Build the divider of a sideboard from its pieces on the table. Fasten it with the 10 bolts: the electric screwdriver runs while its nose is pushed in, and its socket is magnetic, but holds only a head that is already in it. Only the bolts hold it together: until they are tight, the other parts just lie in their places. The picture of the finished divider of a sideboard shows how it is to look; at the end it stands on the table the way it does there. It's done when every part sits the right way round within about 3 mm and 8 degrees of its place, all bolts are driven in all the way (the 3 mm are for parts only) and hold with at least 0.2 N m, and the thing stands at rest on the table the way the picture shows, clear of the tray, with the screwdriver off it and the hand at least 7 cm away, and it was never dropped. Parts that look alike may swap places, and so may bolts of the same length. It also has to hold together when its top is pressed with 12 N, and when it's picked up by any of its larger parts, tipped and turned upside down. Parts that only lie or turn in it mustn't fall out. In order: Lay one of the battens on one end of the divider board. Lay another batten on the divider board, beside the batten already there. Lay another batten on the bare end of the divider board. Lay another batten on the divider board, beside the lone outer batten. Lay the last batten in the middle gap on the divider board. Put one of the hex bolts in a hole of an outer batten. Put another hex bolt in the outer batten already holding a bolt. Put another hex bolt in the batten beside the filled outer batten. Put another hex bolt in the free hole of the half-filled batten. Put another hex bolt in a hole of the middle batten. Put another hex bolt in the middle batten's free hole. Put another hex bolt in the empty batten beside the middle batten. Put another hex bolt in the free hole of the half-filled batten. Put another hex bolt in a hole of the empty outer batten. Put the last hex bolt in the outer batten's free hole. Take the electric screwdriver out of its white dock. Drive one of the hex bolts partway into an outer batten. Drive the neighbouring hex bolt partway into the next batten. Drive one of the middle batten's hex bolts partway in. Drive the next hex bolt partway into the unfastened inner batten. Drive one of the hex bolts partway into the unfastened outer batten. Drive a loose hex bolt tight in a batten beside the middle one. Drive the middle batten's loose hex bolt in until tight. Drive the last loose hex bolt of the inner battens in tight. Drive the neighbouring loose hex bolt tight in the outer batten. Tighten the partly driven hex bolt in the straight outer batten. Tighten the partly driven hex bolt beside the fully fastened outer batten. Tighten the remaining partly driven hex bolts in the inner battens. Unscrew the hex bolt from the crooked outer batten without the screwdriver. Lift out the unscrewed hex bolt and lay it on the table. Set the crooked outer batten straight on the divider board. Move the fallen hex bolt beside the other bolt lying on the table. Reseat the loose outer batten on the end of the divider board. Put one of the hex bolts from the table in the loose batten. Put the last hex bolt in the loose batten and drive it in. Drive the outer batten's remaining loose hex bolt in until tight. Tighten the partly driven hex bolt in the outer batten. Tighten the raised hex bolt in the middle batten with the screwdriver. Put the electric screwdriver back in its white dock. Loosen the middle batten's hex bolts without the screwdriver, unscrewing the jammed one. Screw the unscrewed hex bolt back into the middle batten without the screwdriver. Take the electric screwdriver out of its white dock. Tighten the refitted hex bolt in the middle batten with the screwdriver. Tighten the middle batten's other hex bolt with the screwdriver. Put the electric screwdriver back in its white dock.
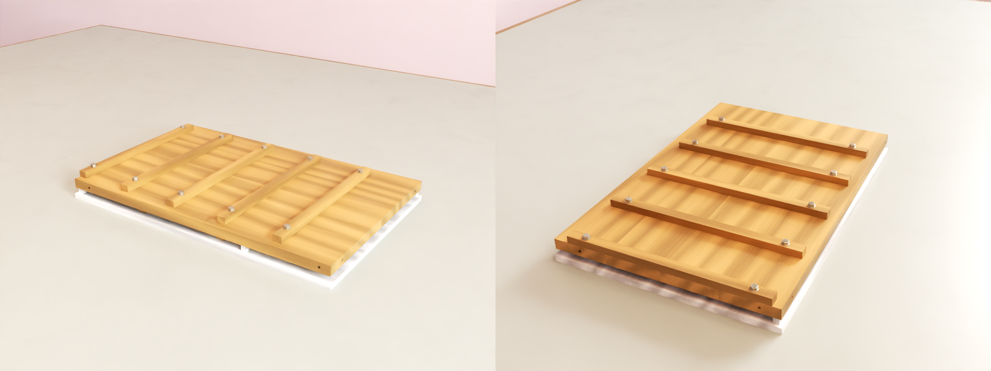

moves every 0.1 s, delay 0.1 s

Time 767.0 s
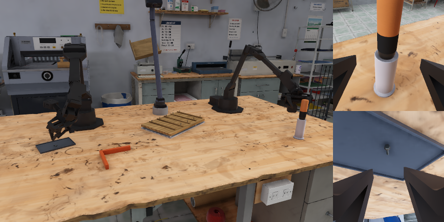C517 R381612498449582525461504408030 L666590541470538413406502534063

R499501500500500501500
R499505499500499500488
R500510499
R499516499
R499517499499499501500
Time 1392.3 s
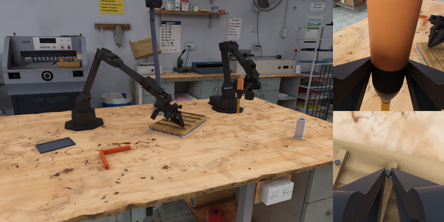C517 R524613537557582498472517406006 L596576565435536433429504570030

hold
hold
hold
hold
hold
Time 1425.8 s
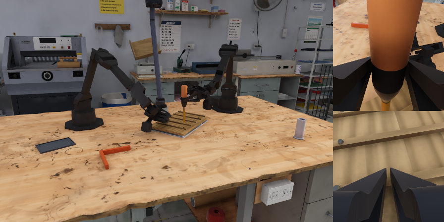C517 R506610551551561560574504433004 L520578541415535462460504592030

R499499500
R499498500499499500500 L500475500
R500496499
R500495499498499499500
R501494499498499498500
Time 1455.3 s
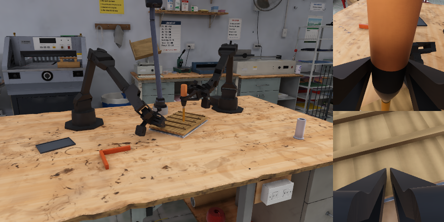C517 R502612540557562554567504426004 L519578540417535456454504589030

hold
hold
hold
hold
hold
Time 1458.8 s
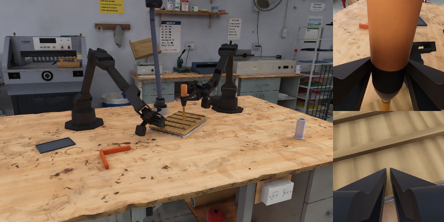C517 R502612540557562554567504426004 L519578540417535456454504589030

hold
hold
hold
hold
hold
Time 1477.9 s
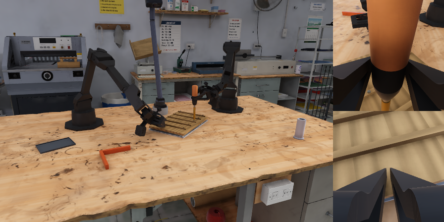C517 R502612540557562554567504426004 L536584568413535466465504594030

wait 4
L499492496
L499494496497502501500
L499496497498503501500
L499498497498504502500
L499497497498504502500
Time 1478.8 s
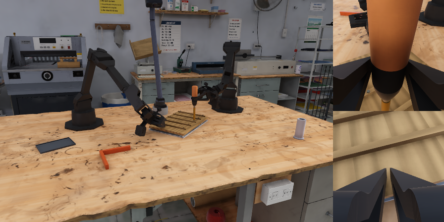C517 R502612540557562554567504426004 L536585568412535468467504594030

L500498497498504501500
L501502498500502500500
R497506500 L501507499501501498500
L502510500502500498500
L502511500502499497500
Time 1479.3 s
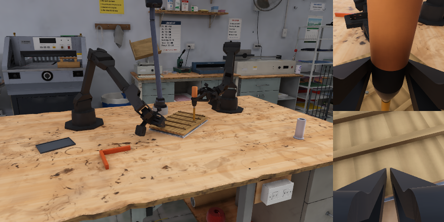C517 R502612540557562554567504426004 L536586568411534471470504595030

L502510501
hold
L502509502
hold
hold
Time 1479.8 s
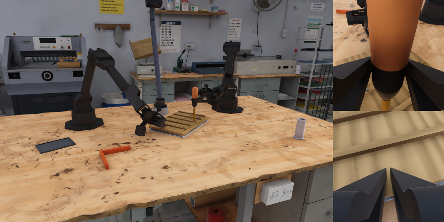C517 R502612540557562554567504426004 L536587568411535470469502595030

hold
hold
L501508502
L501509503501501497500
L501509502
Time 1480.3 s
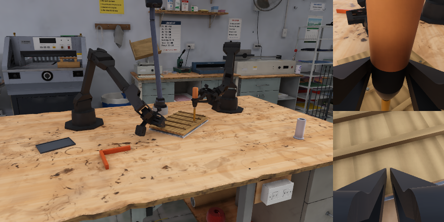C517 R502612540557562554567504426004 L536587568411535470469502595030

hold
hold
L501509503
hold
hold
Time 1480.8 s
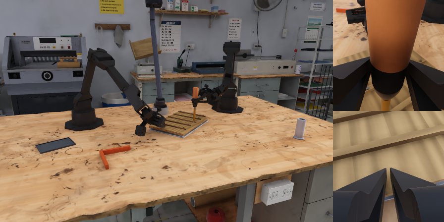C517 R502612540557562554567504426004 L536587568412536470469502595030

hold
hold
L501509502
L501509502501501498500
hold
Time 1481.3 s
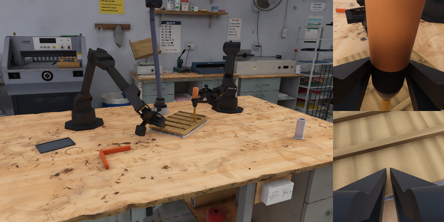C517 R502612540557562554567504426004 L536588568412536470469503595030

hold
hold
L501507502
L501507502
hold
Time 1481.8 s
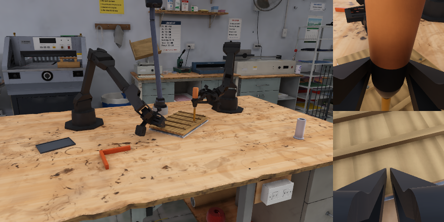C517 R502612540557562554567504426004 L536588568412536471470503595030

hold
hold
hold
hold
hold
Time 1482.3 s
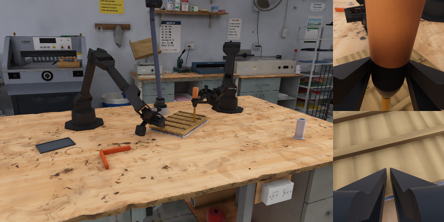C517 R502612540557562554567504426004 L536588568412536471470503595030

hold
hold
L500499501500500500500
L500489499498499502500
L500484499497499502500
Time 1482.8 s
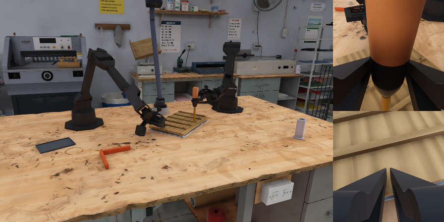C517 R502612540557562554567504426004 L536589568412536471470503595030

L499482500496499502500
L499481500496499502500
L500479500496498503500
L500474498
L500468497496497504500
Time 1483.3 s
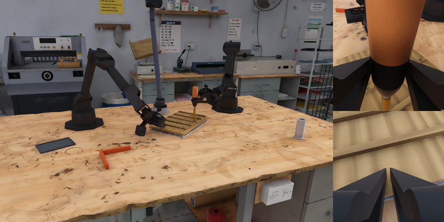C517 R502612540557562554567504426004 L536588568412536470469504595030

L499466496495497503500
L498464495494496502500
L496461495495494502500
L495460495495492503500
L495463495495492503500
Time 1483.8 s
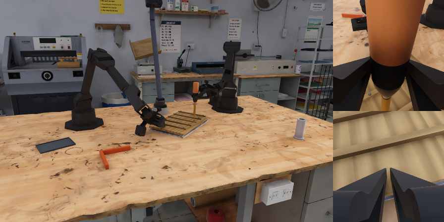C517 R502612540557562554567504426004 L536581568413535465464504593030

L495468496
hold
L498478497496498503500
hold
L498480497
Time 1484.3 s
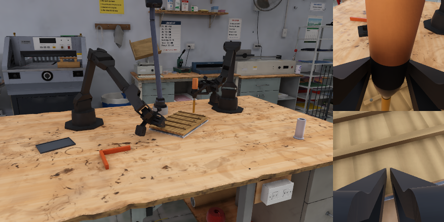C517 R502612540557562554567504426004 L535576567416535459458505591030

hold
hold
hold
hold
hold
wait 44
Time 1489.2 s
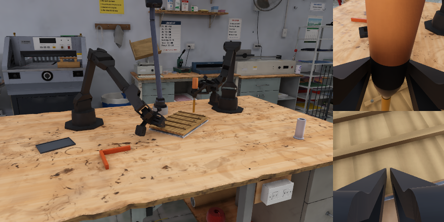C517 R502612540557562554567504426004 L535576567416535458457505590030

hold
hold
hold
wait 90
L498482499
L499478498
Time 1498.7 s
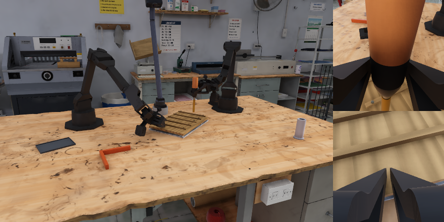C517 R502612540557562554567504426004 L535575567416534458457505590030

L503471497496499502500
L511464494495497501500
L527466489496493501500
L543472484497489501500
L557477479497486501500
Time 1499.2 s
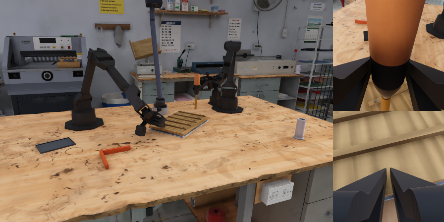C517 R502612540557562554567504426004 L541570564419535454452504588030

L564481478497484501500
L567484478498484501500
L568485478498483501500
L569486476499483501500
L569487475499483500500
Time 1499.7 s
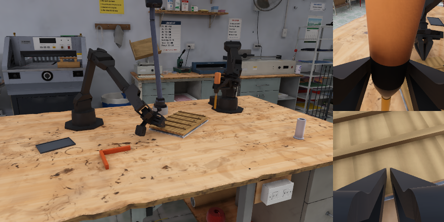C517 R502612540557562554567504426004 L565568556430536438435504576030

L569486474499484500500
L568484474498484500500
L569485473498485500500
L569486474499486500500
L570485474499486499500
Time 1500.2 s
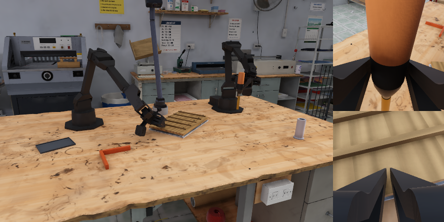C517 R502612540557562554567504426004 L593567546446538425419503559030

L570485474499487499500
L570485475498488499500
L570485475498489499500
L570485476498489499500
L570484476498490498500
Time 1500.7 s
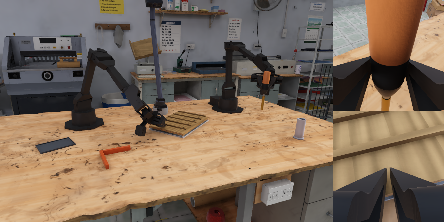C517 R502612540557562554567504426004 L621565537461540417410503544030

L569484476498491498500
L568485477498492497500
L564487479498494498500
L558489481498496498500
L551492483
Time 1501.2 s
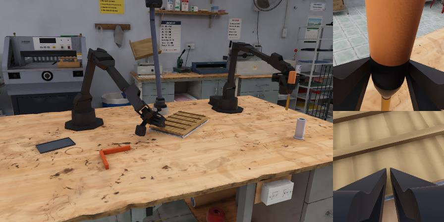C517 R502612540557562554567504426004 L648563529471541413406504533030

L544496485
L532500488
L522505491
L511511495
L505516498
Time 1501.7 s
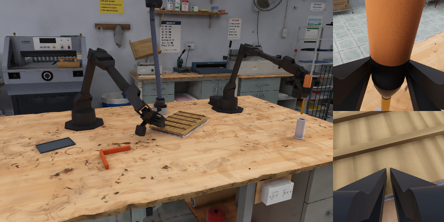C517 R502612540557562554567504426004 L662568525473542413405504532030

L501519499497500500500
L500523500
L501524500
L501525500498499501500
L501525500498500501500
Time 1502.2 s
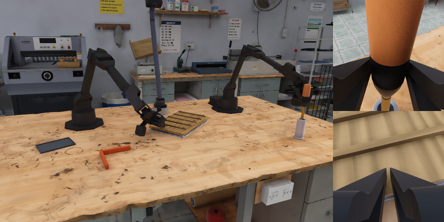C517 R502612540557562554567504426004 L662579524472541413406505533030

L501524500
L501521500
L501516500498499501500
L502510499
L502506499
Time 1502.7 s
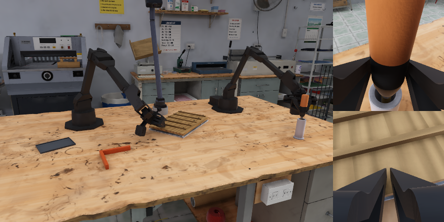C517 R502612540557562554567504426004 L662591525470541414406505534030

L503504498
L503502498
L502501498
L502502499
hold
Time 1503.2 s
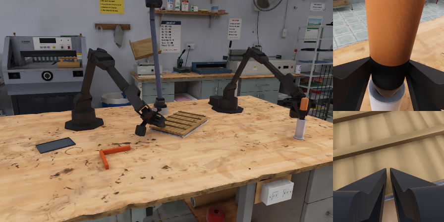C517 R502612540557562554567504426004 L662594525471540413406505534030

L502500500
hold
hold
hold
hold
L502497501
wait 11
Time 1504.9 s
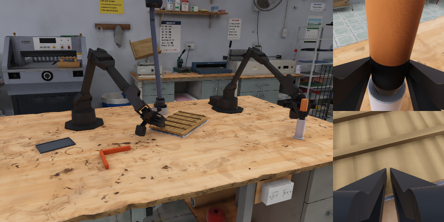C517 R502612540557562554567504426004 L662595524471539413406505534030

hold
hold
hold
hold
hold
hold
hold
L502497501499500500500
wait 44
L502497501500500500528
hold
L503498500500499500500
L502497499499499499500
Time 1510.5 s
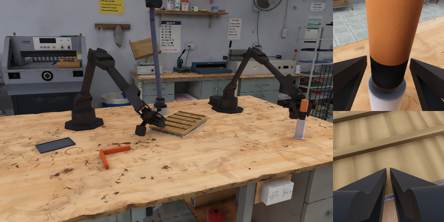C517 R502612540557562554567504426004 L662595525471540413406504534047

hold
L502491500498500499500
L501484502497500498503
L503482509
L506482519
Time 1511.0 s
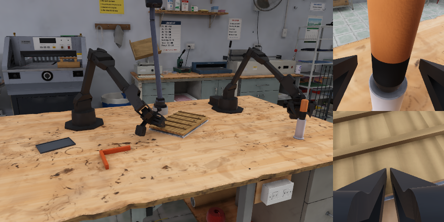C517 R502612540557562554567504426004 L662596525471540413406504534061

L510480530
L513479539497500498500
L512478543497502496500
L507476543497504494504
L493478535496510489500
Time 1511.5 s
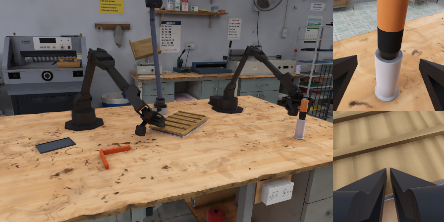C517 R502612540557562554567504426004 L666594538471540413406505534061

L478483524494516483500
L464489515492521478500
L458492510491524476500
L454493507490526476500
L454494507489527476500
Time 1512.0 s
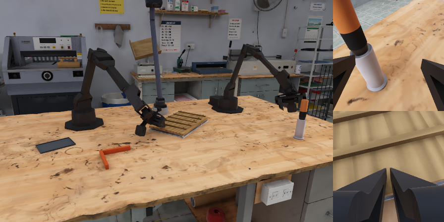C517 R502612540557562554567504426004 L655593547459543420424532557065

L455494507487527476500
L456494507486528477500
L456494508485528478500
L456495508485529478500
L456496508484529479500
